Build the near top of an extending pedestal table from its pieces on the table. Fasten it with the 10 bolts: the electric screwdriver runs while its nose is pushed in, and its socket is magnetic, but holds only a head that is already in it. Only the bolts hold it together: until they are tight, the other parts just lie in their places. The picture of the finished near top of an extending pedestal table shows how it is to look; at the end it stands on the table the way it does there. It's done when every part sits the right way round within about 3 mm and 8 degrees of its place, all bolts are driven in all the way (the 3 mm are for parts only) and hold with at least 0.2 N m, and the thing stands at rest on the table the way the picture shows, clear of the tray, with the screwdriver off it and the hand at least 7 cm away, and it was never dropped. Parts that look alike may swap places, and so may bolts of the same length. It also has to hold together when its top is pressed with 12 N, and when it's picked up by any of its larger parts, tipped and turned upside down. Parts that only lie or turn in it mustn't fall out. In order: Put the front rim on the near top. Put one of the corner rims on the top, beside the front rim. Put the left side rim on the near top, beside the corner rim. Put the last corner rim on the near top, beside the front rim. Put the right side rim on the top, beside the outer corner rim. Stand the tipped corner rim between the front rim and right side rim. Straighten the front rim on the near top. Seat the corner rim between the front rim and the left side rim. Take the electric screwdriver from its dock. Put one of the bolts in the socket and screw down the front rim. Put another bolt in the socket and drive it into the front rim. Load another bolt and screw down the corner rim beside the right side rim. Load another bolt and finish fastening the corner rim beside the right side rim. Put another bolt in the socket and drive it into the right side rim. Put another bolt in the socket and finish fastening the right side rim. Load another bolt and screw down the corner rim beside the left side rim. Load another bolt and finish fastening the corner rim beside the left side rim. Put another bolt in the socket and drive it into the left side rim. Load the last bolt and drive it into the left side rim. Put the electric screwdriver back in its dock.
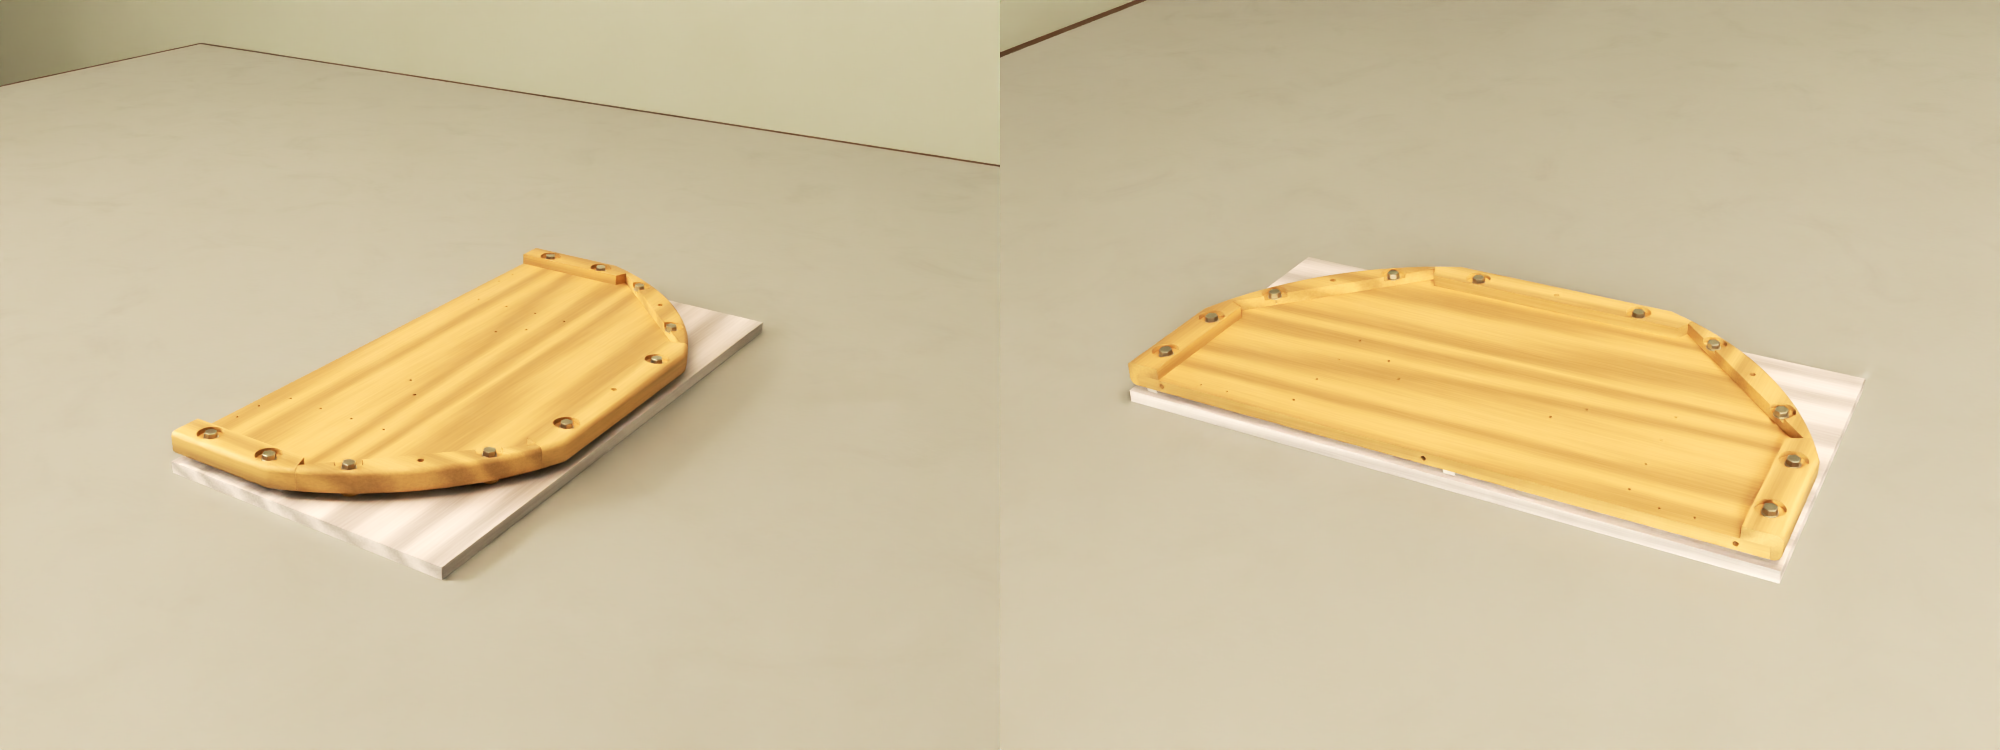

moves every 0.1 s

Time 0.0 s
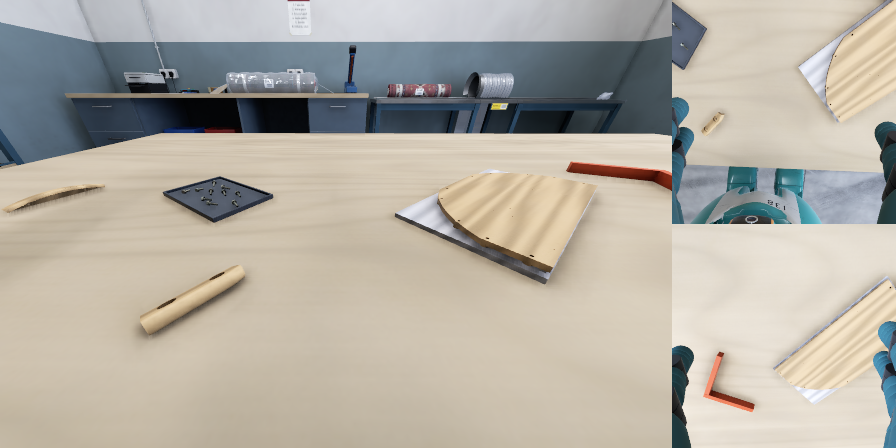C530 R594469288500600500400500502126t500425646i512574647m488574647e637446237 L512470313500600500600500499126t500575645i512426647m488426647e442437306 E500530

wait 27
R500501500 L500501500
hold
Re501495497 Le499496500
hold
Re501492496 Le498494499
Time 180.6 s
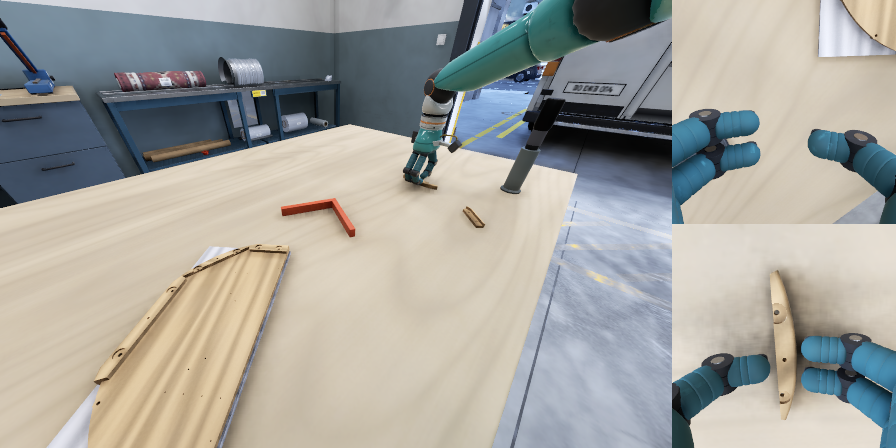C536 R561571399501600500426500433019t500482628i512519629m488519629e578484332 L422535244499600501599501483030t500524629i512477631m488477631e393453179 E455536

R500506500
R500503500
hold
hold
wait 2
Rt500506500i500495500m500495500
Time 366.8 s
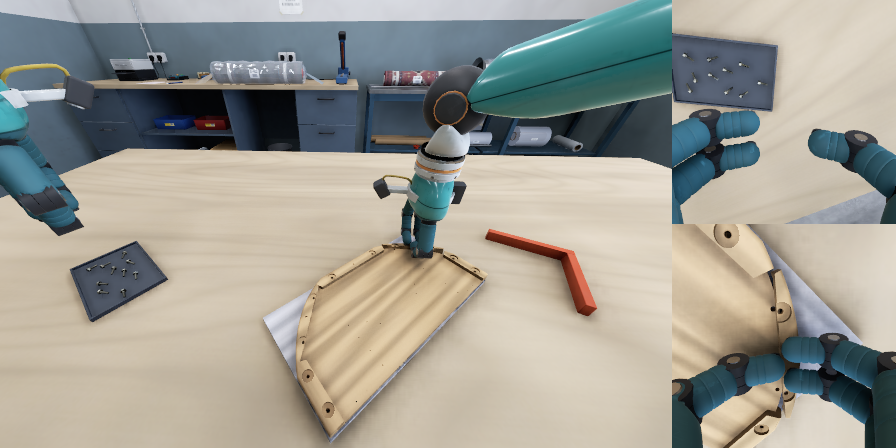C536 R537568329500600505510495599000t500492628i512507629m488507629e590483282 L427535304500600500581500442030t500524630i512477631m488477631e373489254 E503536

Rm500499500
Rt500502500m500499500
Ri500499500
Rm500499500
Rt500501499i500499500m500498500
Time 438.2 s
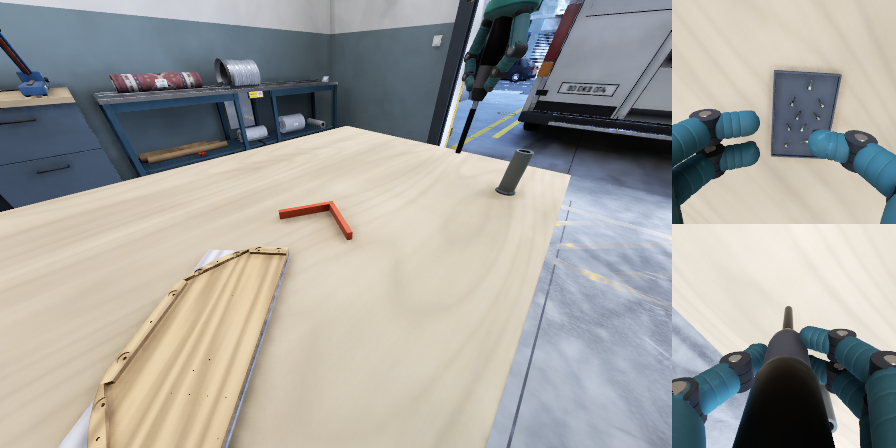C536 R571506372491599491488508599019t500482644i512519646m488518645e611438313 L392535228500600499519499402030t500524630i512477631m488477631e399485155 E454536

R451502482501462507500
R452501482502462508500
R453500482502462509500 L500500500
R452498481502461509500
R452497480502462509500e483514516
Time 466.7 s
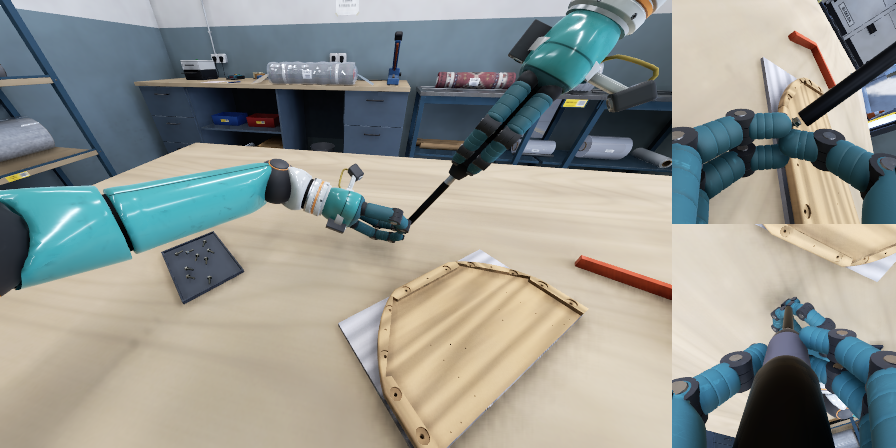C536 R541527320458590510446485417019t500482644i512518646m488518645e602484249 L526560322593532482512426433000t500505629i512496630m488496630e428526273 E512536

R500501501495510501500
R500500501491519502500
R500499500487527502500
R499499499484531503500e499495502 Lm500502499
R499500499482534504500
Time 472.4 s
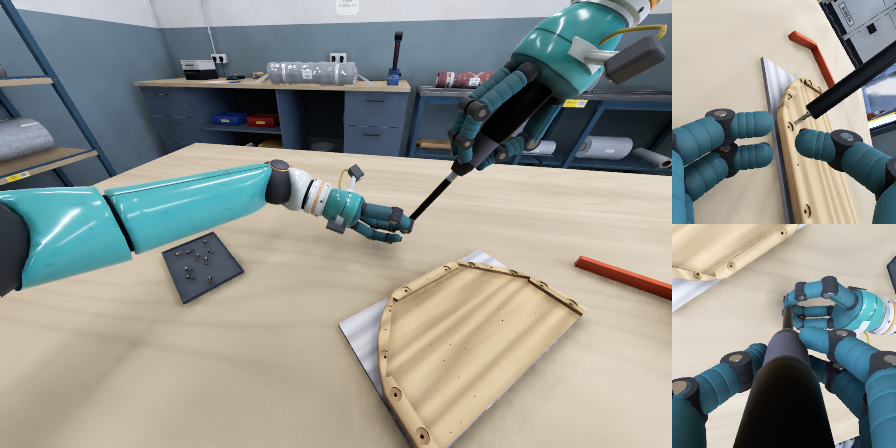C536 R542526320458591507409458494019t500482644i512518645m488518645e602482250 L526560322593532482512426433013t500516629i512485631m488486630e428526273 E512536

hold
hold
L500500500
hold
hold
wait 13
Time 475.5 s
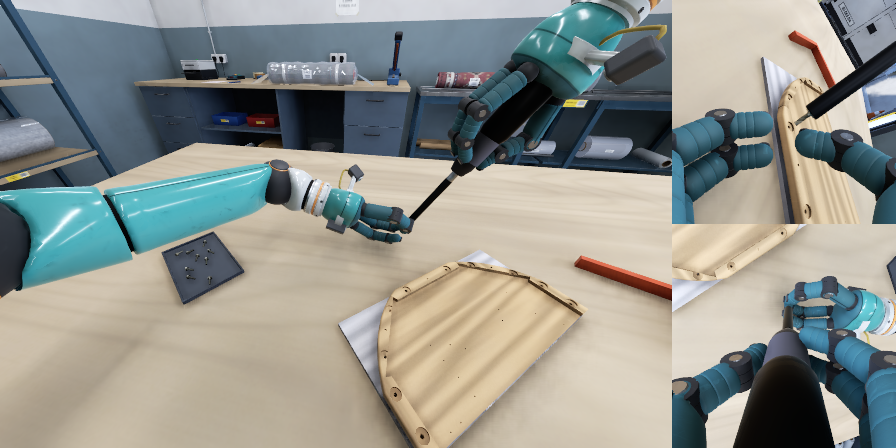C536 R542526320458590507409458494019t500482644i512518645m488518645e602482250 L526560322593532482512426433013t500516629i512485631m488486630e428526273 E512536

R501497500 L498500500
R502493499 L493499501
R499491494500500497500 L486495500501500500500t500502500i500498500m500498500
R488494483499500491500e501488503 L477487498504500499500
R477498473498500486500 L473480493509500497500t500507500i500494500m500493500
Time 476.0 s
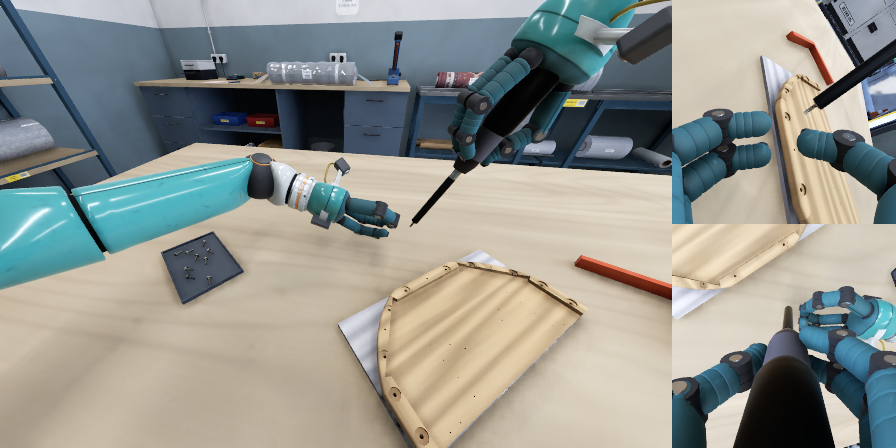C536 R540523316464593507407464494019t500482644i512518645m488518645e602479250 L520557321593532483512428431016t500517629i512484631m488484630e421526272 E512536

R470502468497500482500 L475473483516501496500i500494500
R468504467497500480500 L479467474522501495500t500506500m500494500e455503479
R467507469497500481500 L481466471524501495500t500508500i500492500m500492500
R471509474498500484500 L482466471525502496500t500505500i500495500m500495500
R482514484499500490500 L482465472525501496500t500510501i500490501m500490501
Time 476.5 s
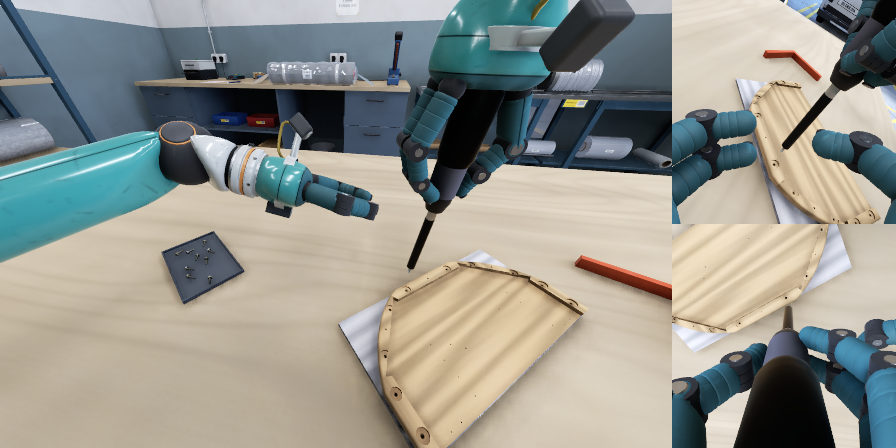C536 R523528299499600502400499495019t500482644i512518646m488518645e590474260 L507538308596529496506465407036t500527629i512474631m488474630e398527261 E512536

R493516493499500496500 L483465472525501496500t500503500i500496500m500496500
R499513498 L486468474523501497500t500507504i500490507m500490507
R500508500 L492474478519501498500t500502500i500497500m500497500
R500503500500500500500 L502485485513501499500t500505505i500492507m500492508
L509495493507500499500t500505506i500495505
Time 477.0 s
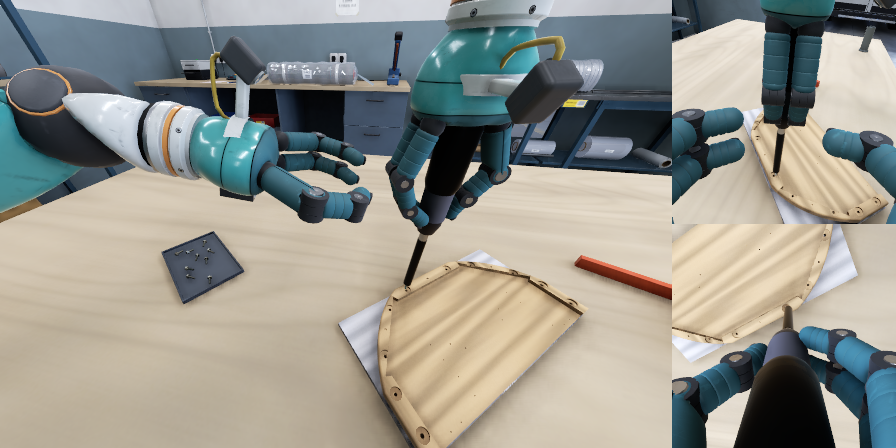C536 R522533298501600501400501496019t500482644i512518646m488518645e588477261 L502525297597525504505498400050t500534631i512466634m488466634e386525253 E512536

L511499498t500505507m500495506
L509501499
L505501500
hold
hold
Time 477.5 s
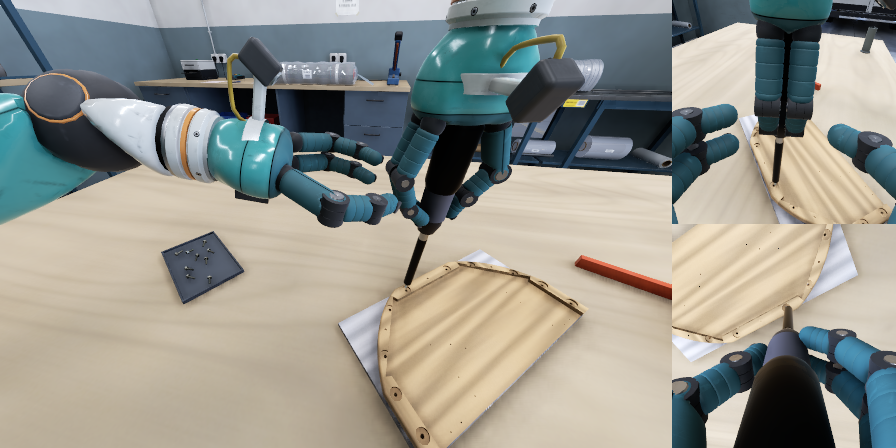C536 R522533298501600502400501495019t500482644i512518646m488518645e588477261 L506525297597524505505500400061t500539639i512461640m488461640e388527253 E512536

Lt500501500
hold
hold
hold
hold
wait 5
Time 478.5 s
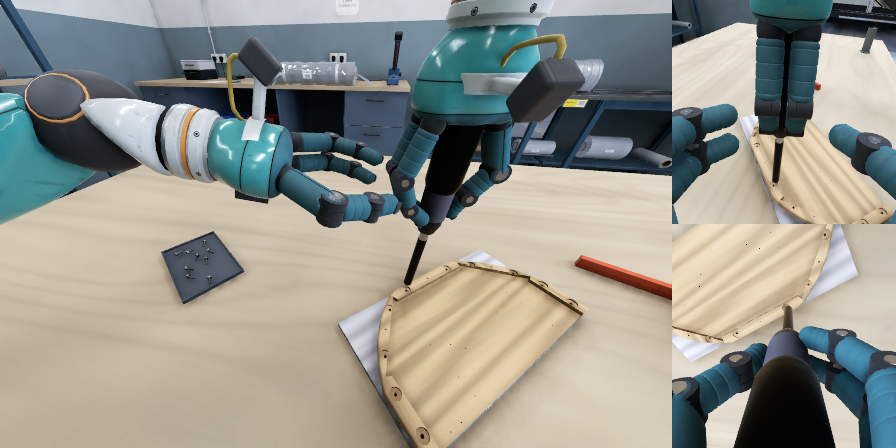C536 R522533298501600502400501496019t500482644i512518646m488518645e588477261 L506525297597524505505500400061t500540639i512461640m488461640e388527253 E512536

hold
hold
hold
hold
hold
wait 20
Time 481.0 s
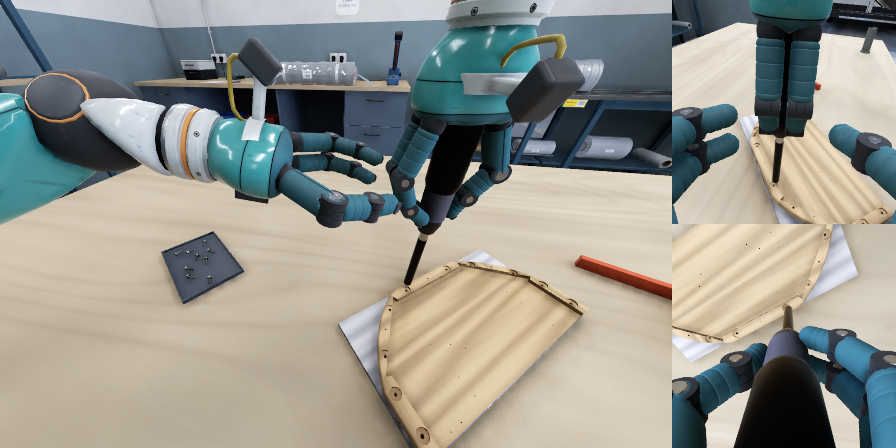C536 R522533298501600502400501496019t500482644i512518646m488518645e588477261 L506525297597524505505500400061t500540639i512461640m488461640e388527253 E512536

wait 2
R501500501
R502501501
R502502501
R502502501
R502502501
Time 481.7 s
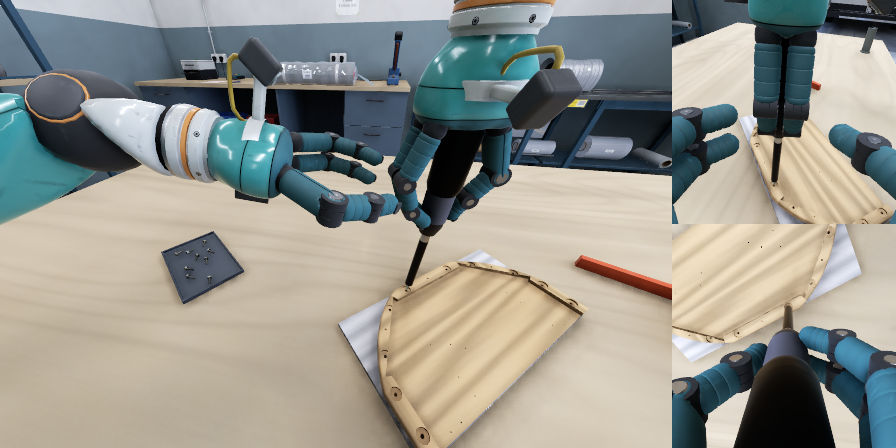C536 R523534298501600502400501495019t500482644i512518646m488518645e588478261 L506525297597524505505500400061t500540639i512461640m488461640e388527253 E512536

R501503501
hold
R500500500
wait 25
R499499500
hold
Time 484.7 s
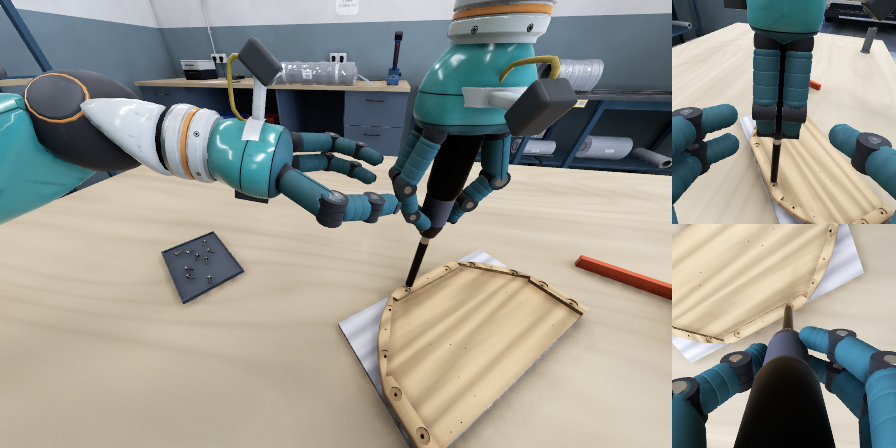C536 R523535299501600502400501496019t500482644i512518646m488518645e588478261 L506525297597524505505500400061t500540639i512461640m488461640e388527253 E512536

R499499499
hold
hold
R500499500
hold
hold
hold
hold
hold
Rm500481493
hold
hold
Rt500527485m500480492
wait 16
R500500499
hold
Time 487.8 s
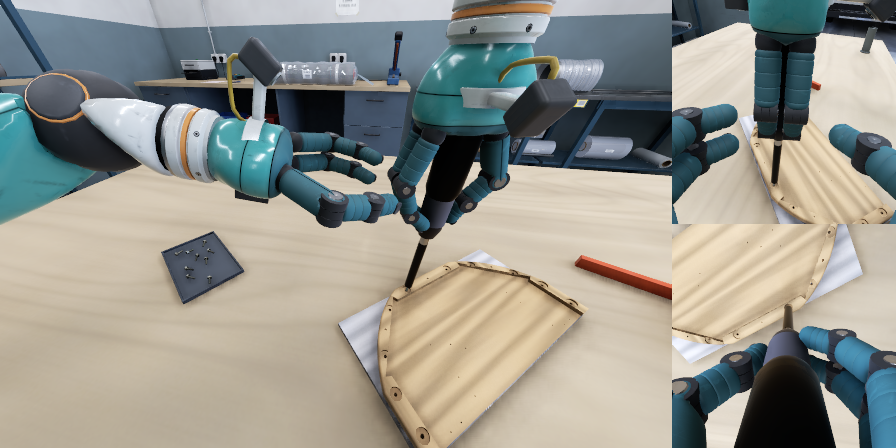C536 R523535298501600502400501495019t500482644i512518646m488518646e588478261 L506525297597524505505500400061t500540639i512461640m488461640e388527253 E512536

R500500500
R500501500
hold
R500500500
Rt500527486
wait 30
R500500500
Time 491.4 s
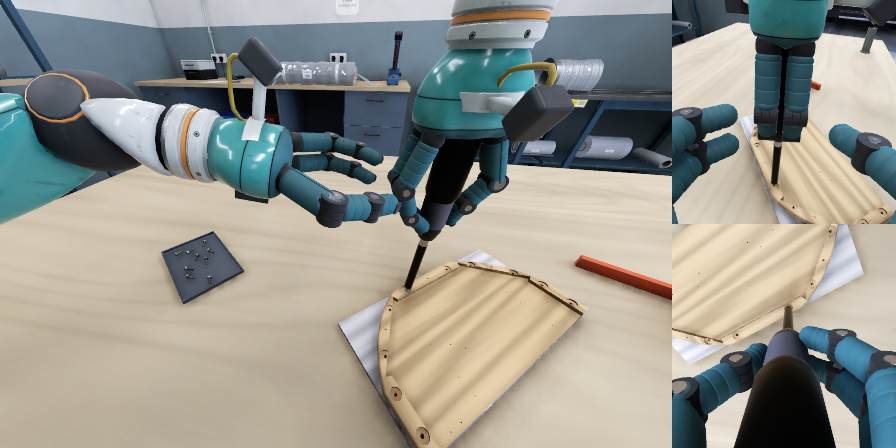C536 R523536298501600502400501496019t500482644i512518646m488518646e588479261 L506525297597524505505500400061t500540639i512461640m488461640e388527253 E512536

R500501500
R500501499
hold
R501500500
R501501500
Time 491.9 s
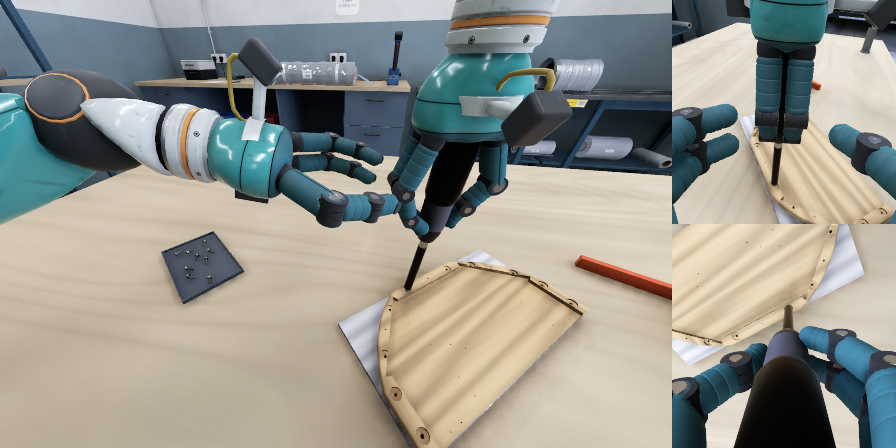C536 R523536298501600502400501495019t500482644i512518646m488518646e588479261 L506525297597524505505500400061t500540639i512461640m488461640e388527253 E512536

hold
R500501500
hold
R500501500
hold
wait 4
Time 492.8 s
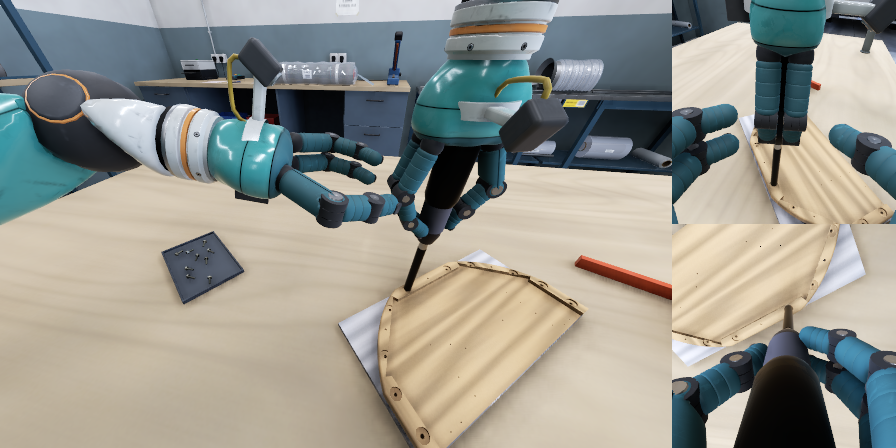C536 R523537298501600502400501496019t500482644i512518645m488518646e588479261 L506525297597524505505500400061t500540639i512461640m488461640e388527253 E512536

hold
R500500500
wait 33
Rt500524488i500480491m500482493 L501500500
Rt500520491i500483493m500485494 L506500501501500498500
Rt500518492i500485494m500487495 L512501501501500496500t500500499m500500499
Rt500516494i500486495m500489496 L519501501500500494500
Rt500514495i500487496m500490497 L524501502500500492500i500501499m500501499
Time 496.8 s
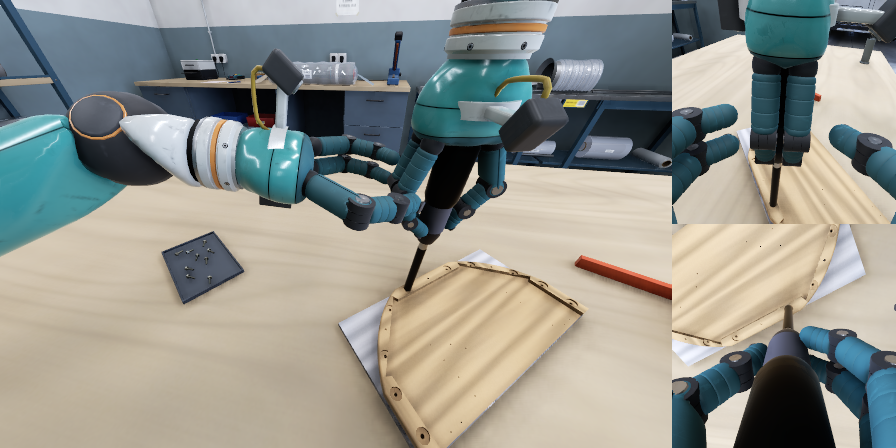C536 R523537298501600502400501496020t500482644i512519646m488518646e588479261 L512525297598517505505500400061t500540638i512461640m488461639e393530253 E512536

Ri500488496m500491497 L526502502501500491500
R500500500t500513495i500489496 L525502502501500491500t500497496i500505493m500505493
L522502501500500492500t500495494
Rt500512495m500492497 L518502501500500493500t500490492i500504493m500505493
L513502501500500495500i500504496m500504496
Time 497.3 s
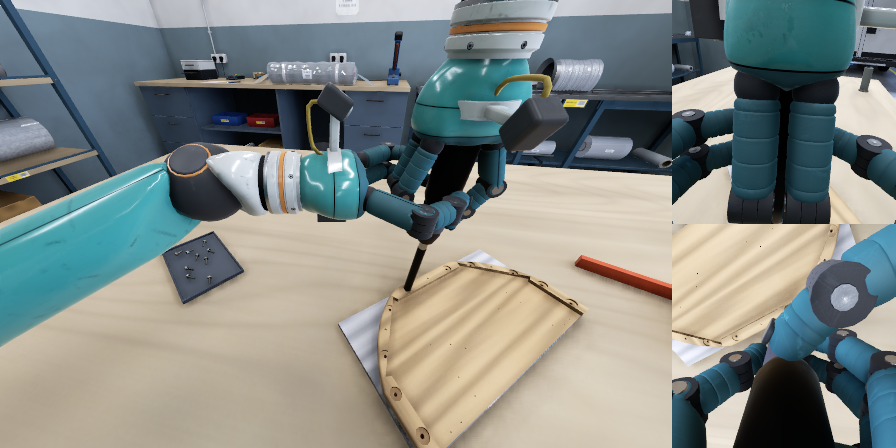C536 R523537298501600502400501496020t500482644i512519646m488519646e588479261 L524526298600503504504500400050t500534632i512467633m488467632e407538251 E512536

L508501501t500500498i500504498m500505498
Ri500490496 L503500501500500499500t500502499i500504499
Lt500502500
Rt500512496m500492498 Lt500498500
Lt500497500i500505500m500505500
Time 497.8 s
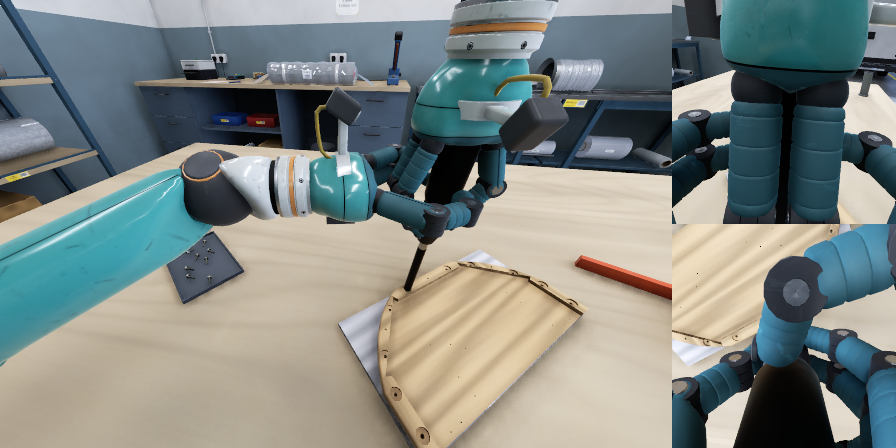C536 R523537298501600502400501496020t500482644i512519646m488519646e588479261 L526526298600500504504500400043t500532629i512471631m488472630e410539250 E512536

Lt500497500i500505500
Lt500494500i500505500m500505500
Li500505500m500505500
Li500505500m500505500
Lt500497500i500505500m500499500
Lt500500499i500501499m500502499
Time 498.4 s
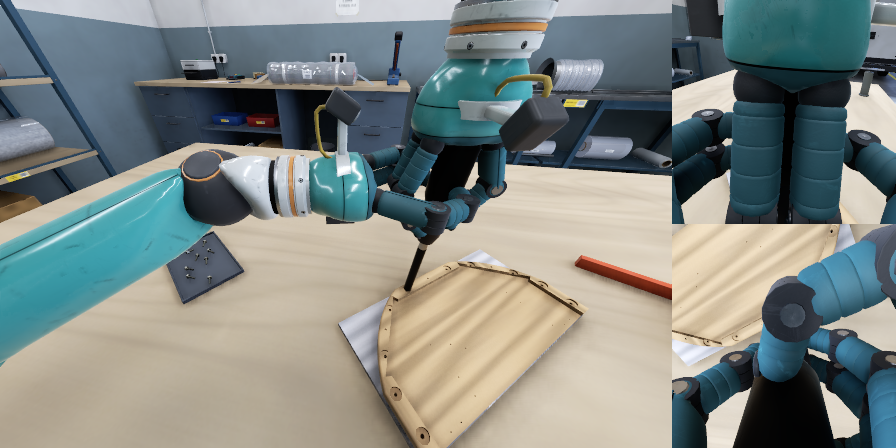C536 R523537298501600502400501495020t500482645i512519646m488519646e588479261 L526526298600500504504500400031t500526630i512478631m488477631e410539250 E512536

Lt500496498i500503498m500504498
Lt500493496i500506497m500508497
Lt500492496i500507497
Lt500491497i500508497m500509497
Li500508497
hold
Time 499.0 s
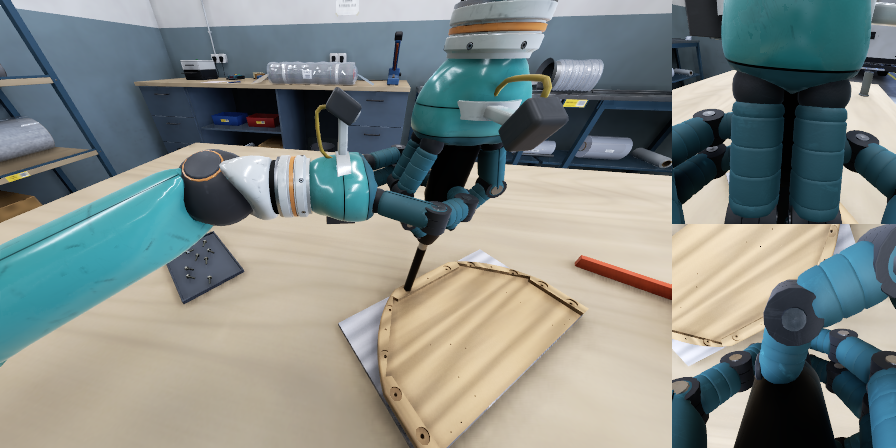C536 R523537298501600502400501496020t500482645i512519646m488519646e588479261 L526526298600500504504500400029t500525629i512479630m488478630e410539250 E512536

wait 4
R500501500 L500501499
R500502499
R500503499 L500502500
R500503500i500490497 L500503500
R500503500 L500503500
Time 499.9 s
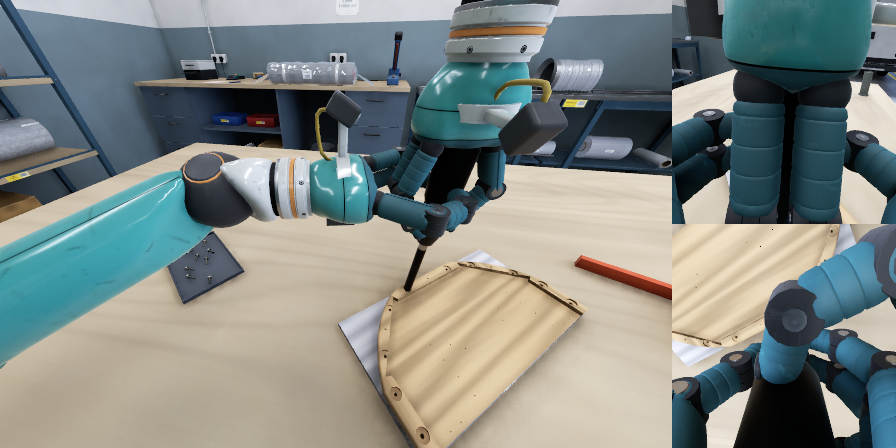C536 R523537298501600502400501496020t500482645i512519646m488519646e588480261 L526527298600500504504500400029t500525629i512479630m488478630e410539250 E512536

R500503499 L500503501
L500502501
R500502500
hold
R500502499
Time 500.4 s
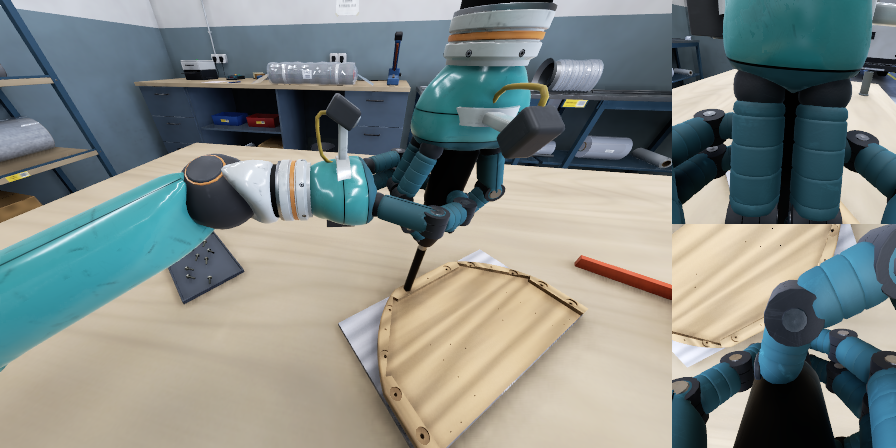C536 R523538298501600502400501496020t500482645i512519646m488519646e588480261 L526527298600500504504500400029t500525629i512479630m488478630e410540250 E512536

L499502501
R500503500
hold
L500502500
L500502500
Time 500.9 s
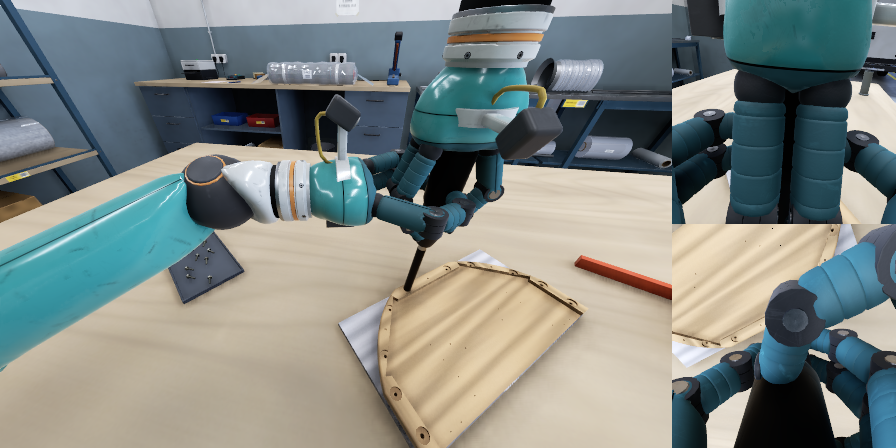C536 R523538298501600502400501496020t500482645i512519646m488519646e588480261 L526527298600500504504500400029t500525629i512479630m488478630e410540250 E512536

Rt500512495
hold
hold
R500502499
hold
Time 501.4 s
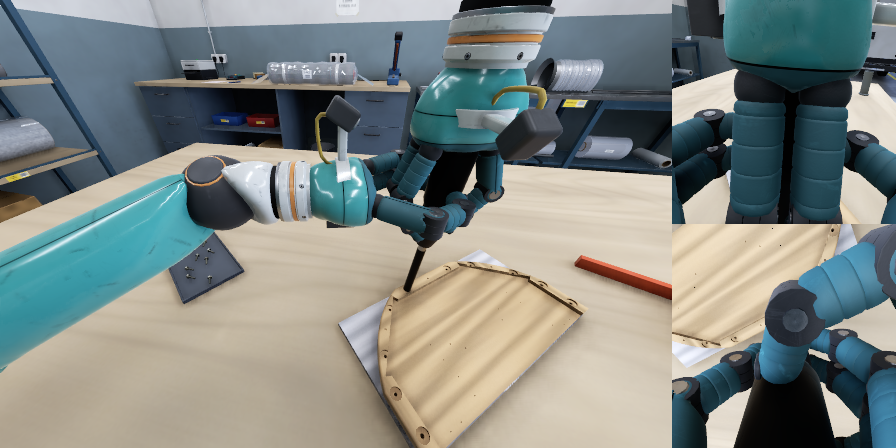C536 R523538298501600502400501496020t500482644i512519646m488519646e588480261 L526527298600500504504500400029t500525629i512479630m488478630e410540250 E512536

hold
R500503499
hold
L500502500
hold
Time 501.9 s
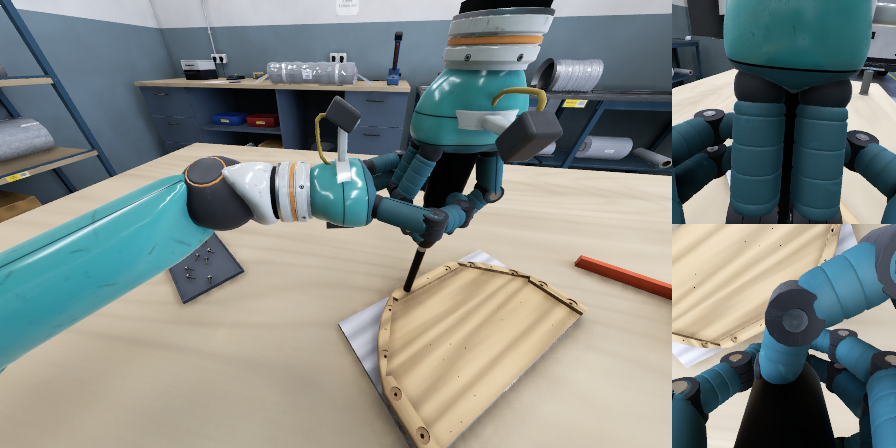C536 R523538298501600502400501496020t500482644i512519646m488519646e588480261 L526528298600500504504500400029t500525629i512479630m488478630e410540249 E512536

R500503499 L499502500
L499503500
R501503500
hold
hold
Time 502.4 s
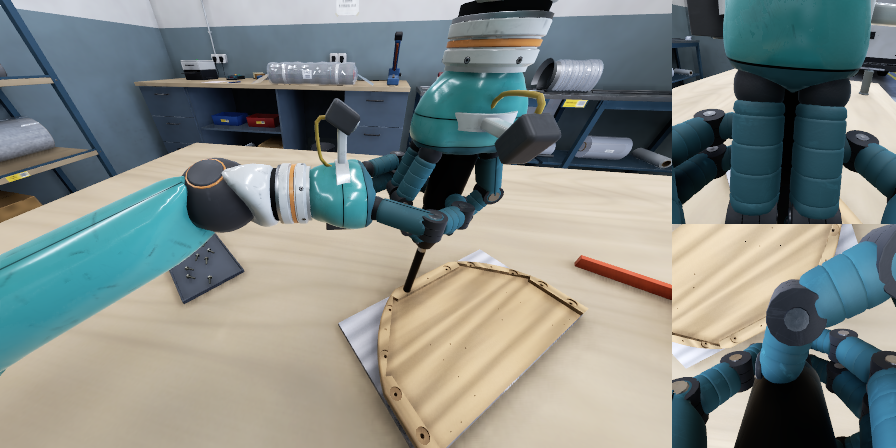C536 R523539298501600502400501495020t500482644i512519646m488519646e588480261 L526528298600500504504500400029t500525629i512479630m488478630e410540249 E512536

R500502501
hold
L500502500
R501502500
Rm500491497 Lt500491496i500507498
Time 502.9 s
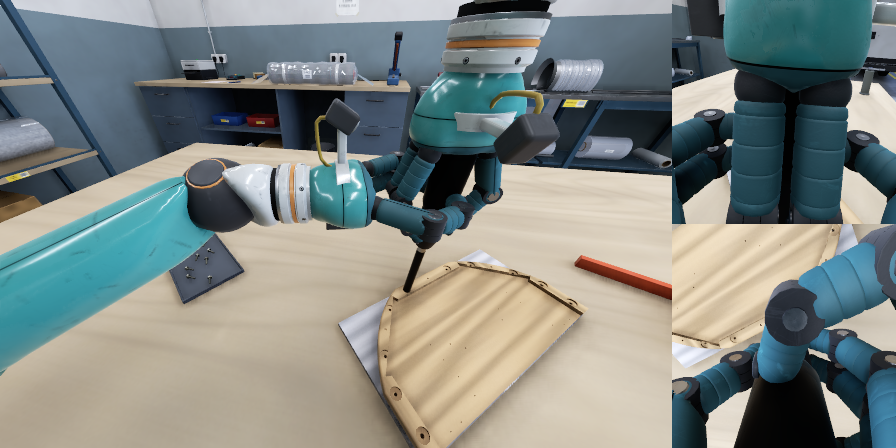C536 R523539298501600502400501495020t500482644i512519646m488519646e588480261 L526528298600500505505500400029t500525630i512480630m488479630e410540249 E512536

hold
hold
hold
R500502500
hold
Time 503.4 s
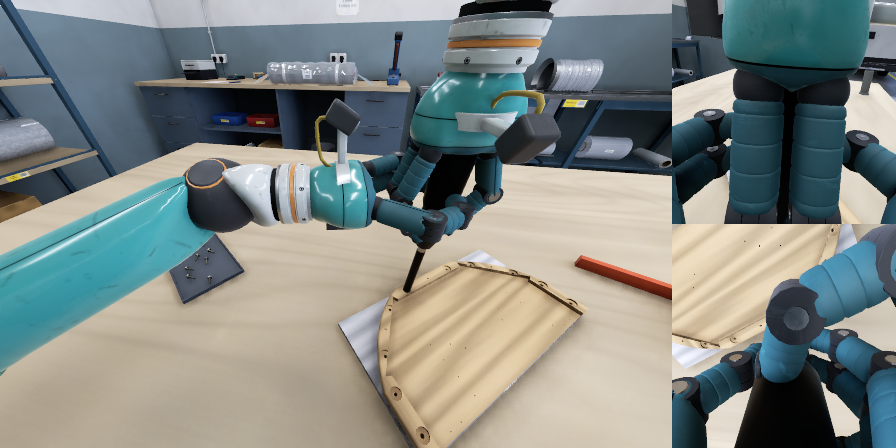C536 R523539298500600502400500496020t500482644i512520646m488519646e588480261 L526528298600500504504500400029t500525629i512479630m488478630e410540249 E512536

hold
hold
hold
hold
hold
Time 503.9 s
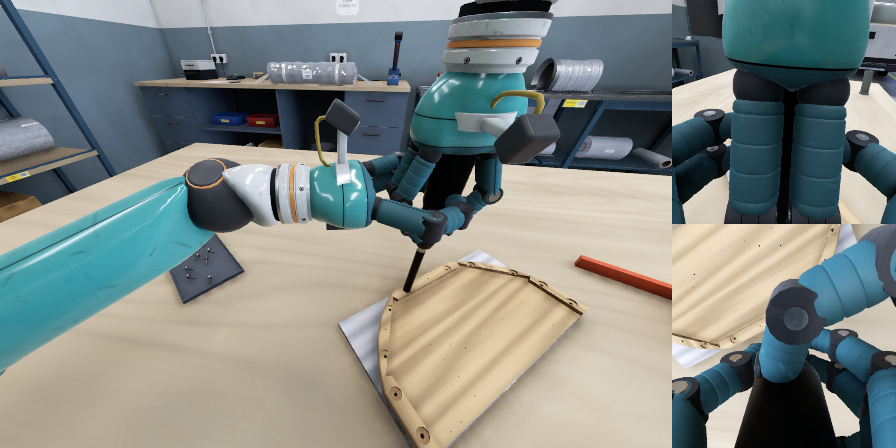C536 R523539298500600502400501496020t500482644i512520646m488519646e588480261 L526528298600500504504500400029t500525629i512479630m488478630e410540249 E512536

hold
hold
hold
hold
hold
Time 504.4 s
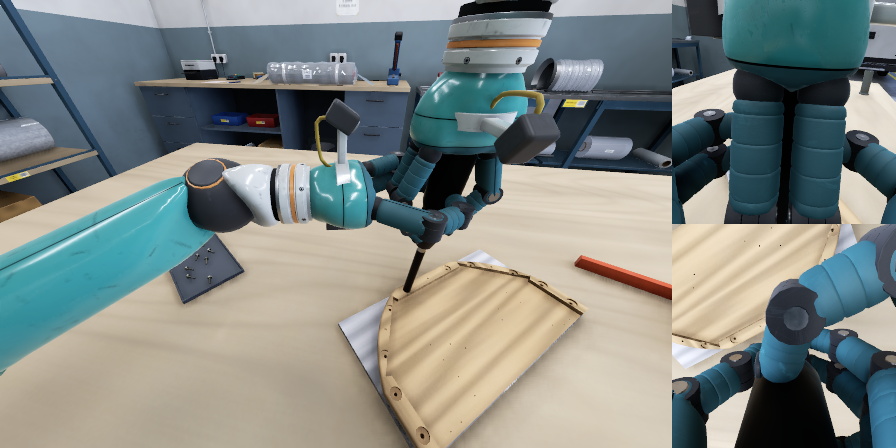C536 R523539298500600502400501496020t500482644i512520646m488519646e588480261 L526528298600500504504500400029t500525629i512479630m488478630e410540249 E512536

Rt500520491i500484494m500485494 Lt500486493i500511495m500513494
R500501500t500527485i500477490m500479491 L500501500t500481490i500515493m500517492
R500500500m500478491 L500500500t500490496i500508497m500509497
Rt500528485i500476490m500477491 L500500500t500501500i500500501m500500501
R501501500 L497500500500500501500t500502500i500498500m500498500
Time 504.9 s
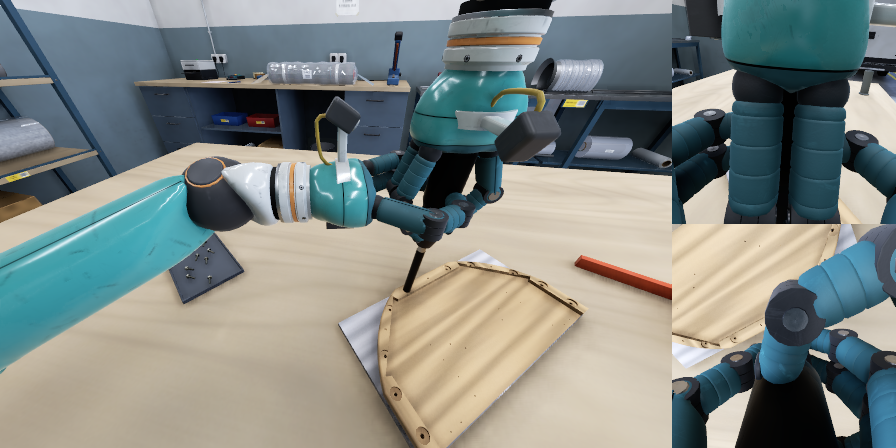C536 R523539298501600502400501496019t500483644i512519646m488518646e588480261 L526528298600500504504500400028t500524629i512479630m488479630e410540249 E512536

R504501500499500502500 L493500499500500503500t500503500i500497500m500497500
R509501500499500506500 L485500499500500505500t500500499i500500499m500500499
R513502501499500509500 L476499500500500508500t500501500i500499500m500499500
R515503501499500511500 L473498500499500510500t500508502i500489502m500490502
R517504501499501512500 L474498499499500510500t500512508i500484509m500485509
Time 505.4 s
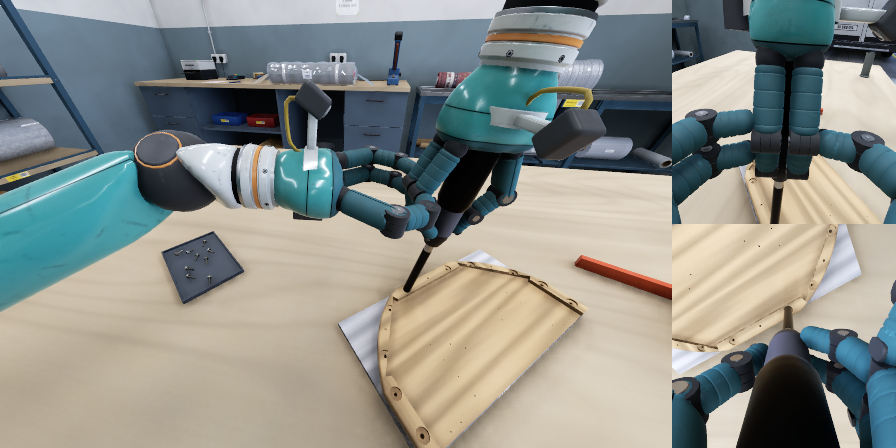C536 R527538298490600501401490495019t500483644i512519646m488518646e596482255 L518528298599510505505500400037t500528630i512474632m488474632e399534252 E512536

R517505500499501514500 L479499498500500508500t500512509m500485509
R516506500499500514500e523508478 L488500499500500505500t500507506i500492506m500492506
R515506500499500513500 L494501499t500502503
R513506500499500511500 Lm500501500
R510504500499500508500 Lt500499500i500501500
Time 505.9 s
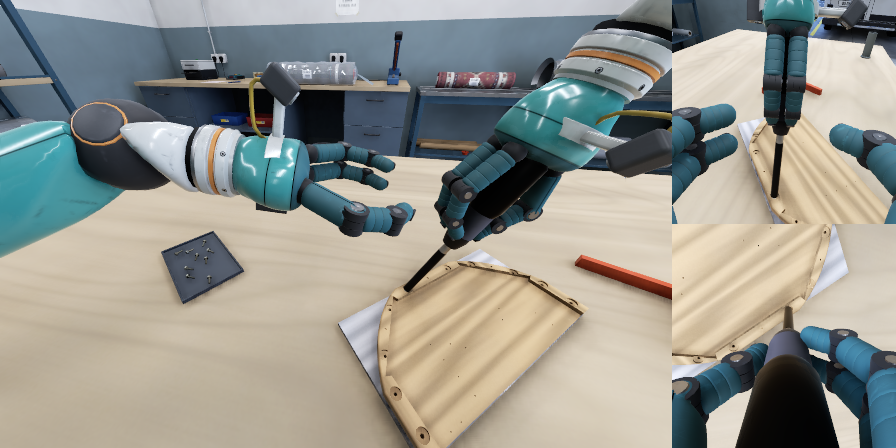C536 R534540299466594500406466496019t500483644i512519646m488518646e607487244 L510528297598521505505500400063t500540639i512460640m488460640e392530253 E512536

R507502500499500506500
R504500500
R502497500500500501500 L500500500t500501500
R501495500
Ri500476490
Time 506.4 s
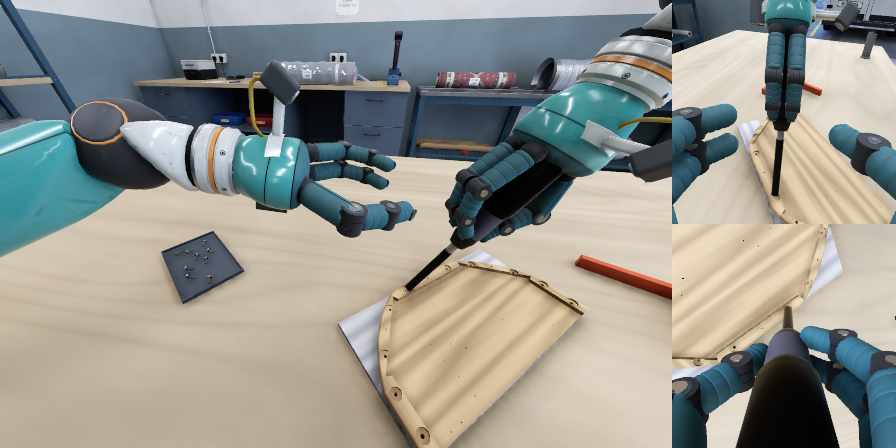C536 R537540299459591500409459496019t500483644i512519646m488518646e609488241 L510527297598520505505500400062t500540639i512461640m488461640e392530253 E512536

hold
hold
hold
hold
hold
hold
hold
hold
L500500500
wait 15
Rm500477490
hold
hold
hold
hold
hold
Lt500499499i500501499m500501499
R500495499 L497501501504501502500
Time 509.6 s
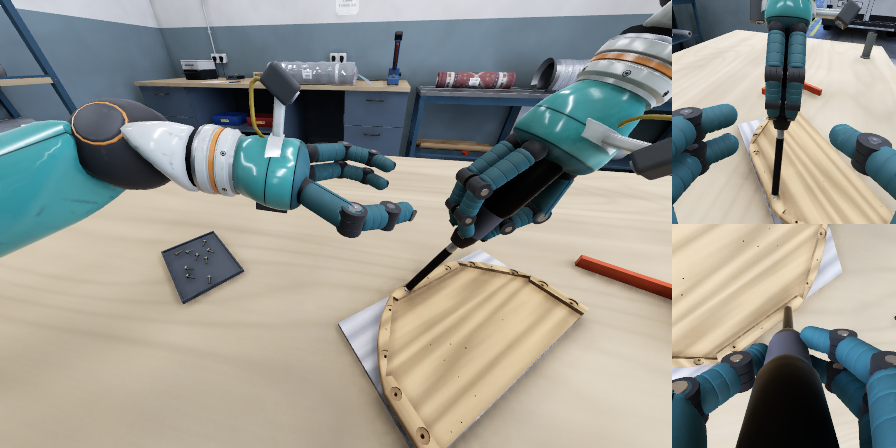C536 R537540299459591500409459496019t500483644i512519646m488518646e609488241 L510528297598521505504501400061t500540638i512462640m488461640e392530253 E512536

R501490499500499500500 L492503503510502505500t500499498i500502497m500503497
R502482504503494500500 L486505504519505509500t500498500i500501500m500502500
R503477512507488500500 L481508504528509513500t500493499i500505499m500505499
R506476521512479500500 L477510505531511515500t500485496i500511498m500511498
R509479527517471499500 L475512505532513515500t500480493i500516496m500515496
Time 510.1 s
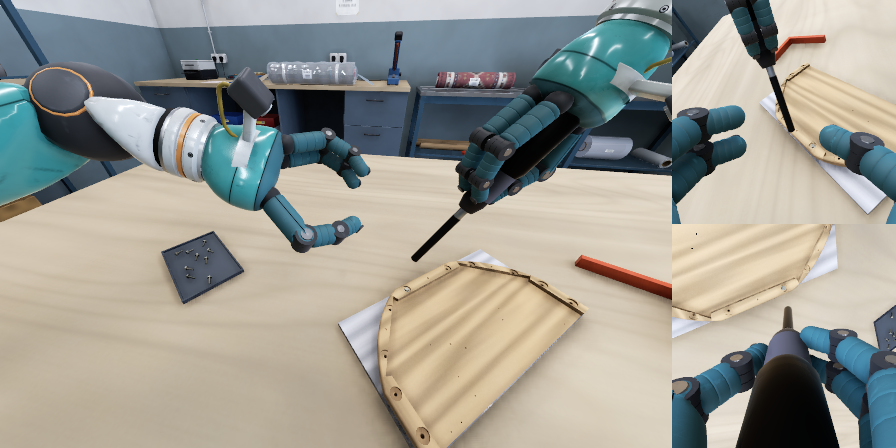C536 R539530304459591502412460475019t500483644i512519646m488518646e608484244 L501531300593537504489539409049t500533637i512467638m488467638e386523256 E512536

R511481531519468499500 L476511506531515515500t500482492i500515495m500515495
R511482531519468499500 L477511508530517515500t500488494i500511496m500511496
R509485527517472498500 L475513509530519516500t500515503i500495496m500495496
R506487522514478498500 L474513508529520516500t500506501i500499497m500499497
R504491515509485498500 L475513508528521515500t500508500i500496498m500496498
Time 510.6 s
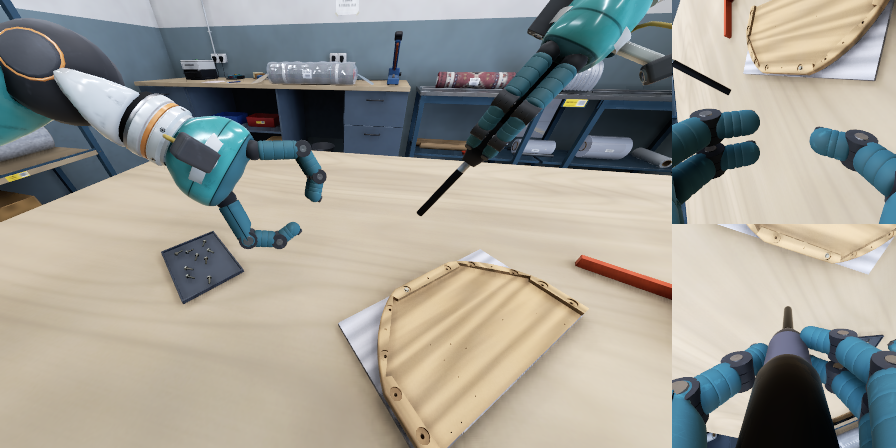C536 R544521320458591508442481421019t500483644i512519646m488518646e603480249 L486539304578562504444573460031t500525632i512477631m488477631e379512260 E512536

R503495509506491498500e497494504 L476513508527523515500t500498497i500500499m500500499
R501498504503496499500 L477513507525524515500t500503498i500497499m500497499
R501499501501499500500 L477511506523525515500t500501499i500499500m500499500
L476511506522527515500
L477510507521529515500t500497500i500502500m500502500
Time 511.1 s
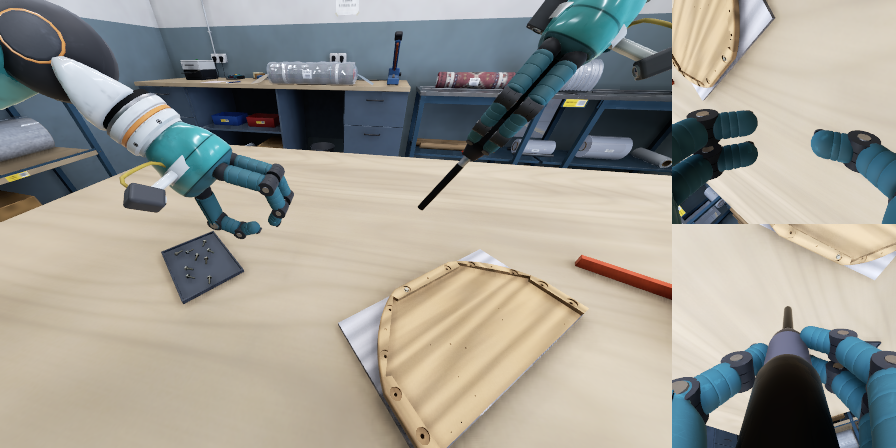C536 R545521322459591509446484417019t500483644i512519646m488518646e603479250 L473546308562578503423560520033t500526629i512476631m488476631e376503264 E512536

L477511506520529515500t500496499
L476511505518530515500t500493498i500505498m500505498
L476512506516531515500t500489495i500509496m500509496
L477512506514532515500t500486494i500512495m500512495
L477512506513533515500t500487494i500511496m500511496
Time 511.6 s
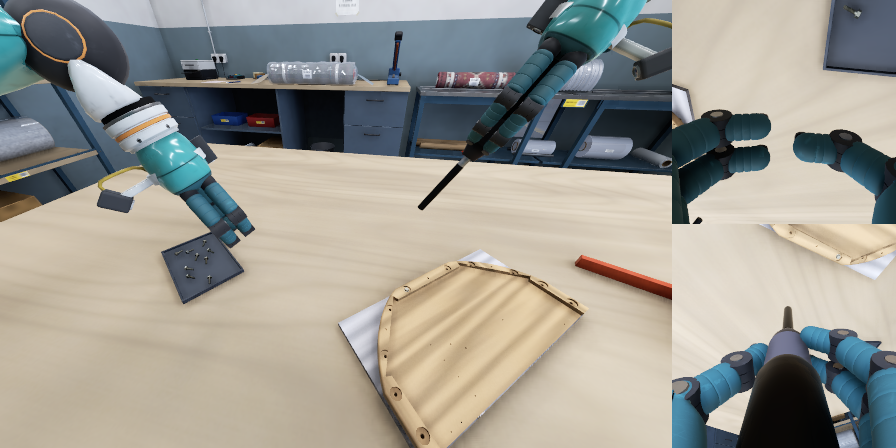C536 R545521321459591510446484417019t500483644i512519646m488518646e603479250 L460553311539592501441524577013t500514625i512484627m488484627e376496268 E512536

L477511508511534514500t500490496i500509497m500509497
L477512509509535514500t500495499i500505499m500505499
L477513508508534514500t500498502i500504501m500504501
L477513507506535514500t500509508i500494506m500495506
L476513506504535514500t500509507i500495505
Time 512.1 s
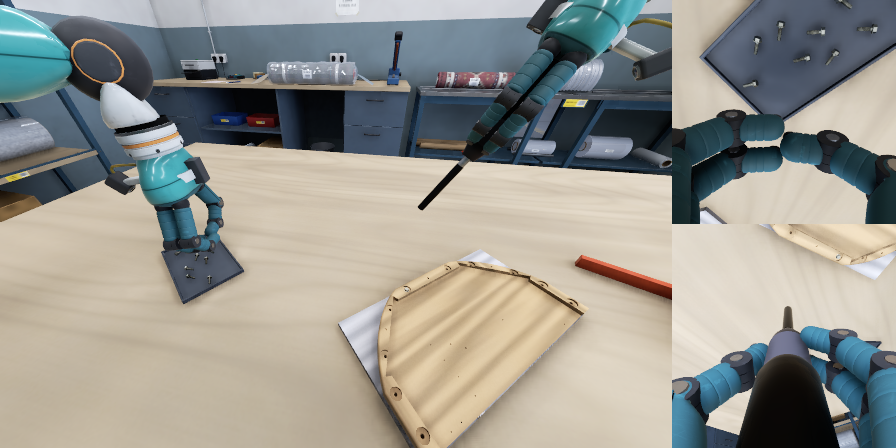C536 R545521321459591510446484417019t500483644i512519646m488518646e603479250 L445560316511599500506499600002t500509626i512490628m488491628e378492272 E512536

L481516505502528512500m500495504
L487519503501520508500
L493516502500511505500
L497512501500504502500
L500507500
